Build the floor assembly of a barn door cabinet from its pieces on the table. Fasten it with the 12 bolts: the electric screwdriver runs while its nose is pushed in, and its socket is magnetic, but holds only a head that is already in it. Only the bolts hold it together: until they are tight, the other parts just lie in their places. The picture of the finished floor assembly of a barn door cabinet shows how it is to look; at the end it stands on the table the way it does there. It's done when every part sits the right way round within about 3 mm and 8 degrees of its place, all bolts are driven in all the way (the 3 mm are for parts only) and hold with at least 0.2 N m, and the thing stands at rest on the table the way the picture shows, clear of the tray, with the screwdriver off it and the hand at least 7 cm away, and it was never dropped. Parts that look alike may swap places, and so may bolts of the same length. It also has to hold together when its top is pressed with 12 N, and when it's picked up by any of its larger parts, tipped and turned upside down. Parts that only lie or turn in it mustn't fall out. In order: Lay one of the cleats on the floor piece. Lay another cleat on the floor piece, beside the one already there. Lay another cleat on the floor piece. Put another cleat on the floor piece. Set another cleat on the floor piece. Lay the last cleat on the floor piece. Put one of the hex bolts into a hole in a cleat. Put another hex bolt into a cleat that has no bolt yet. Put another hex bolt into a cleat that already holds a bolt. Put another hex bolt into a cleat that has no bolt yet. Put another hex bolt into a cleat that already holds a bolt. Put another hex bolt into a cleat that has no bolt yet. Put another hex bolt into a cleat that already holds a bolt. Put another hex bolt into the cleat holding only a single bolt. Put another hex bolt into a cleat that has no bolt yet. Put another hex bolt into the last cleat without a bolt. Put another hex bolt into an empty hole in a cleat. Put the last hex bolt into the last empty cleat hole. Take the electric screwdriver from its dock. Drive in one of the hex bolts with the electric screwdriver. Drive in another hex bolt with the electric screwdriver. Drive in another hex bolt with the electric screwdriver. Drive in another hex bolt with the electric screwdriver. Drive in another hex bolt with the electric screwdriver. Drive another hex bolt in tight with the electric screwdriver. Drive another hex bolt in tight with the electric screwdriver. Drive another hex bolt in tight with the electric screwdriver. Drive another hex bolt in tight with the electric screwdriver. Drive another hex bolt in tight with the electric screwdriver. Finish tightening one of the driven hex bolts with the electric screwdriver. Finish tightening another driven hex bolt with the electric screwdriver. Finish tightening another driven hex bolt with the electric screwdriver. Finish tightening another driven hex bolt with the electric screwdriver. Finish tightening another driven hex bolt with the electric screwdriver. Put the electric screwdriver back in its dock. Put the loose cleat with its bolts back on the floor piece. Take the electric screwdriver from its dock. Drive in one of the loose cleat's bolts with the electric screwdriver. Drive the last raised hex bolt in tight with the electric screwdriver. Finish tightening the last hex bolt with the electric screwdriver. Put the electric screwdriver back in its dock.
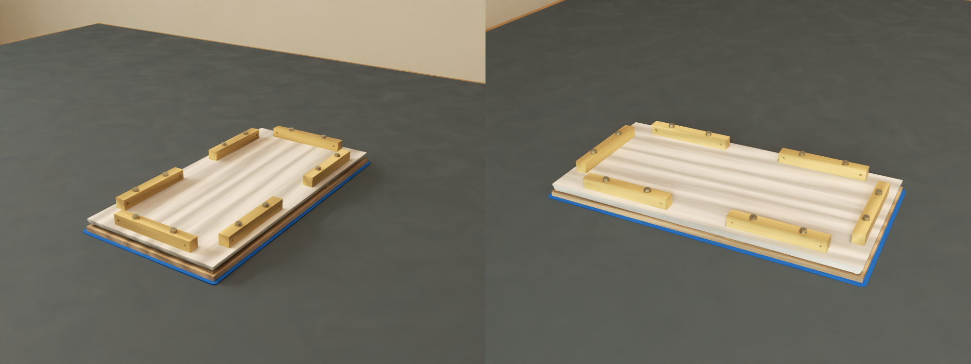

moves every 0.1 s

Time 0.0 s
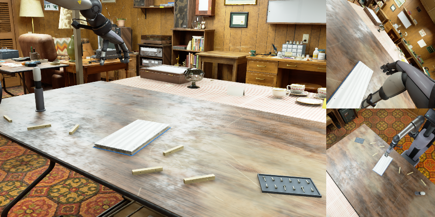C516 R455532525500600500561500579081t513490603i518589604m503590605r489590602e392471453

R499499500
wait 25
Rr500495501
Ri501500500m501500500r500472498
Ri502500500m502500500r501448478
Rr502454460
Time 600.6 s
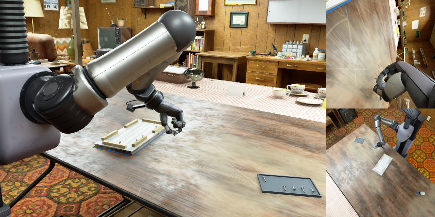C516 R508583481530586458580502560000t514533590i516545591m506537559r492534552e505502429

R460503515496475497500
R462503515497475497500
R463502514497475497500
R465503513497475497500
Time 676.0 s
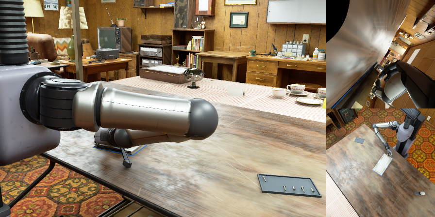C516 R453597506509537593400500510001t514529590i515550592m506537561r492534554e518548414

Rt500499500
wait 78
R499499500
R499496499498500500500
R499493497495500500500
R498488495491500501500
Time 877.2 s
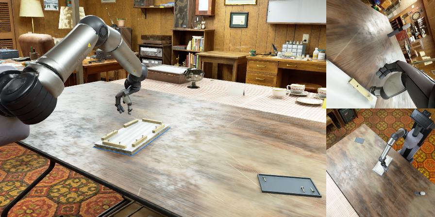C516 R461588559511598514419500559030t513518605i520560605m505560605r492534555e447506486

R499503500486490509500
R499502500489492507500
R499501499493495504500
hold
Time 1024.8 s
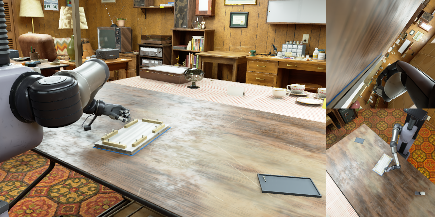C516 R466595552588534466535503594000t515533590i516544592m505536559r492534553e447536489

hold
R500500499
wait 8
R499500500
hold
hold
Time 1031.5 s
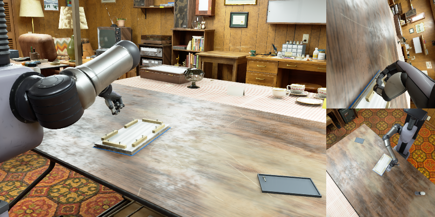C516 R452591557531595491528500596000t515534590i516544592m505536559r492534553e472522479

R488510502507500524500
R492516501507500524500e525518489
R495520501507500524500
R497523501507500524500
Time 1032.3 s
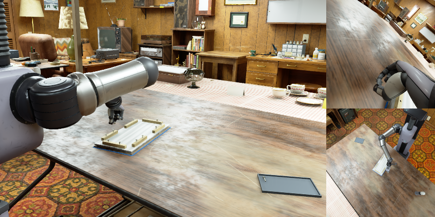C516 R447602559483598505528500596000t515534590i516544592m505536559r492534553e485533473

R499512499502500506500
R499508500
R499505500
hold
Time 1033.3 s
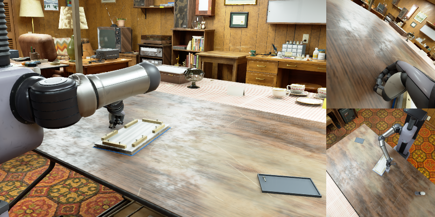C516 R447606559477597507528500596000t515534590i516544592m505536559r492534553e486536472

Rt500501500
Rt500499500i500501500
Rt500497500i500503500
Rt500496500i500504500
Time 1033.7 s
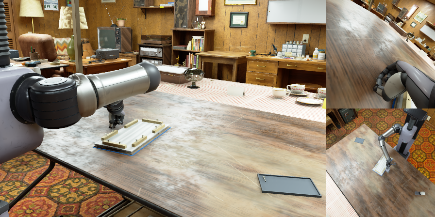C516 R447606559477597507528500596000t515533590i516545592m505536559r492534553e486536472

Rt500498500i499504500m500500501r500500501
Rt500499500m500500502r500500502
Rm500500503
Rt500499500
hold
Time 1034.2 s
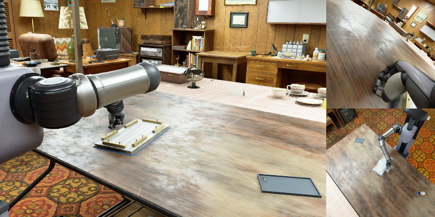C516 R447606559477597507528500596000t515531590i515549592m505536562r492534555e486536472

hold
hold
hold
Rr500500501
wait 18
R500500500
hold
R501500500
R501500499
R501500499
R501500499
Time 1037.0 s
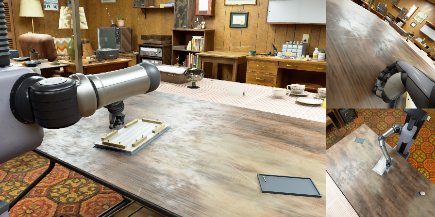C516 R447606559477597507528500596000t514530590i515549592m505536562r492534556e486536472

hold
Rt500505500i501495500
hold
Ri501495500
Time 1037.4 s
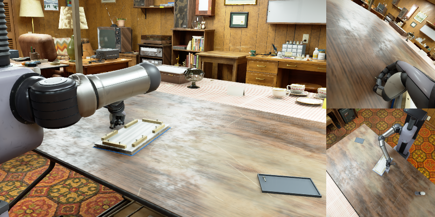C516 R448606559477597507528500596000t515533590i516546592m505536562r492534556e486536472

Rt500501500i500499500
Rt500500499i500499499m500500499r500500499
Rm500500498r500500498
Rt500501499i500498499
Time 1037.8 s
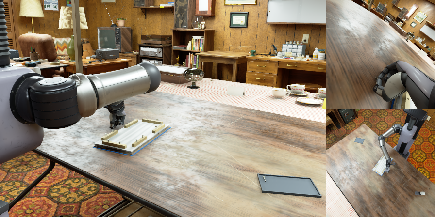C516 R448606559477597507528500596000t515533590i516545592m505536561r492534555e486536472

Rm500500498r500500498
hold
hold
hold
hold
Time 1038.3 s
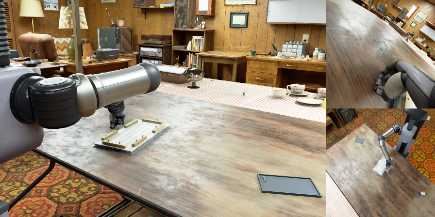C516 R448606559477597507528500596000t515533590i516544592m505536559r492534553e486536472

hold
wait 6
R499497500
R499493500499500498500
R500485499498500495500e498492501
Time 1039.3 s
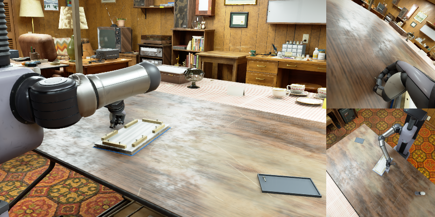C516 R448605559478597506528500596000t515533590i516544592m505536559r492534553e486536472

R501478499497500490500
R502472498495500485500
R504470497494500480500
R508472496493500477500
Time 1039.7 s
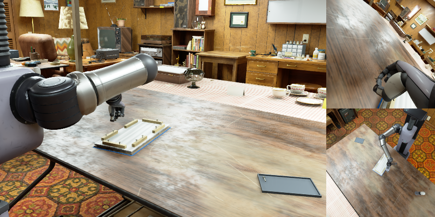C516 R449599558491600502528500596000t515533590i516544592m505536559r492534553e484530473

R512476495492501476500
R516481494492501476500
R517485493492501476500e484485507
R519490493492501476500
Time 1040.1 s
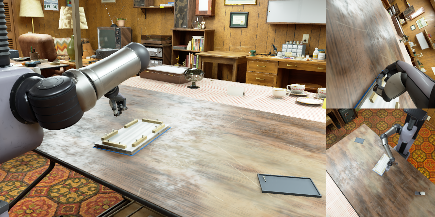C516 R455592556519598493529501596000t515533590i516544592m505536559r492534553e478523475

R519494493492501475500
R518498492492501475500
R517501492492501475500
R515504494492501476500
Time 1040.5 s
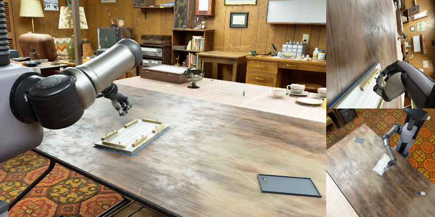C516 R462591553544589484531502595000t515533590i516544592m505536559r492534553e473520478

R513507495492501476500e478507513
R509509497492501477500
R506509498493501479500
R503507499495500483500
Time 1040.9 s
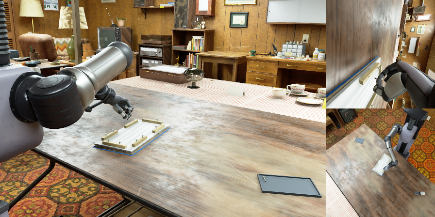C516 R466593552563574476532503595000t515533590i516544592m505536559r492534553e466523482

R501505499496500488500
hold
R499501500
hold
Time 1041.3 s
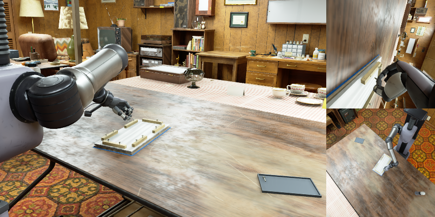C516 R466594552569568475532503595000t515533590i516544592m505536559r492534553e462525484

R499500500500500499500
hold
R499499499
hold
hold
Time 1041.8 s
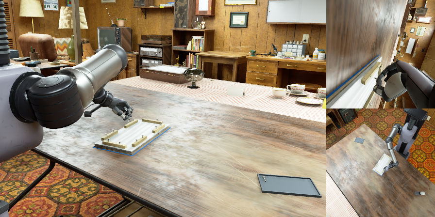C516 R466594552569568475532503595000t515533590i516544592m505536559r492534553e461525484

hold
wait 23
R499500499500501495500
R498501499500501489500
R497502499499502483500
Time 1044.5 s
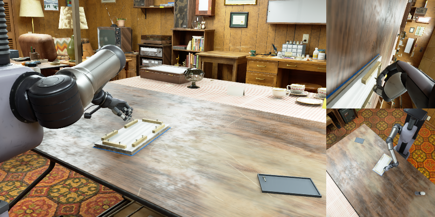C516 R467594552572565474533501594000t515533590i516544592m505536559r492534553e460525485

R497503500498502479500
R497503500497502478500
R497503500497501479500
R497502500497500484500
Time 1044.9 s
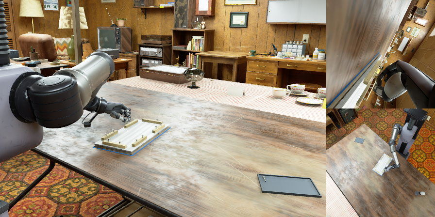C516 R466595552583547471535497594000t515533590i516544592m505536559r492534553e451531488

hold
hold
hold
hold
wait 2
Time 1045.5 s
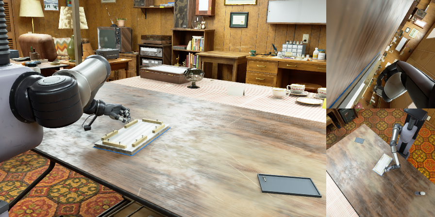C516 R466595552587539470534495594000t515533590i516544592m505536559r492534553e448533488

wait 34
R500500499
R500501499
hold
hold
hold
hold
hold
hold
hold
hold
R499500500
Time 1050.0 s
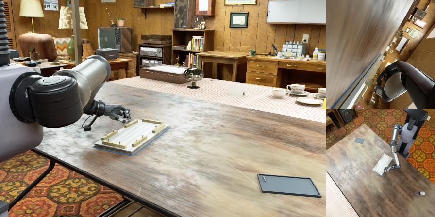C516 R466596552587539470534495594000t515533590i516544592m505536559r492534553e448534488

R499501500
R499502500
R499502500
R499502500
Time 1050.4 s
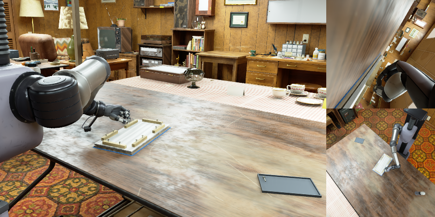C516 R466596552587539470534495594000t515533590i516544592m505536559r492534553e447534489

R499502500
hold
hold
R500500499
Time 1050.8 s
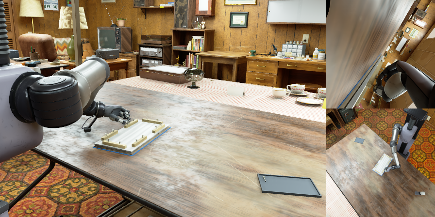C516 R466597552587539470534495594000t515533590i516544591m505536559r492534553e447535489

hold
hold
hold
hold
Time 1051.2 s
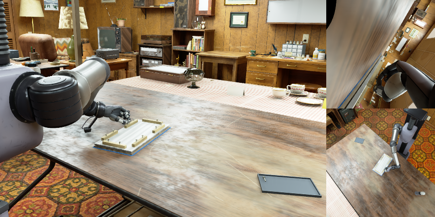C516 R466597552587539470534495594000t515534590i516544591m505536559r492534553e447535489

hold
hold
Ri500501500
Rt500499500
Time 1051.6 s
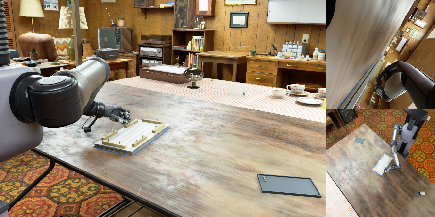C516 R466597552587539470534495594000t515534590i516544591m505536559r492534553e447535489

Rt500497500i500503500
Rt500495500i499506500m500500501r500500501
Rm500500502
Rr500500502
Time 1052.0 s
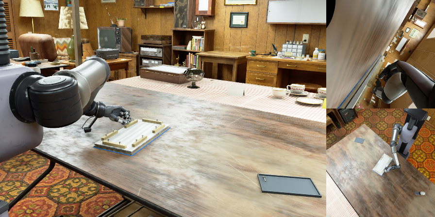C516 R466597552587539470534495594001t515529590i515550591m505536561r492534554e447535489

Rt500499501m500500502
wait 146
R498498500501500501500e503501500
R497495500502500502500
R495491501503500505500
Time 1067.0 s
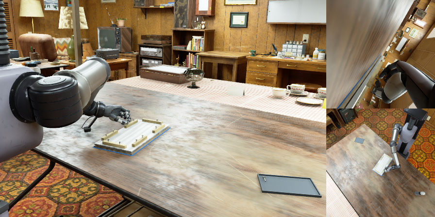C516 R466597552587540471534495594002t515529591i515550592m505536562r492534555e448535489

R494487501505500509500
R495483502506500512500
R495481501507500514500
R497482501506500513500
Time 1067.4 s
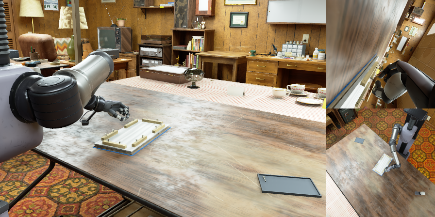C516 R464593553582551473535494594002t515529591i515550592m505536562r492534555e451529488

R498485500505500511500
R499490500504501507500
hold
R499497499501500502500
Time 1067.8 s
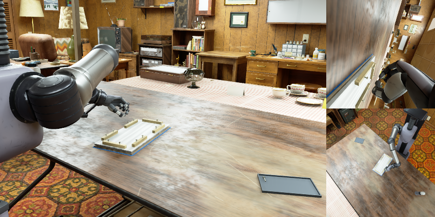C516 R463590553577559476536492593002t515529591i515550592m505536562r492534555e454525486

hold
hold
hold
hold
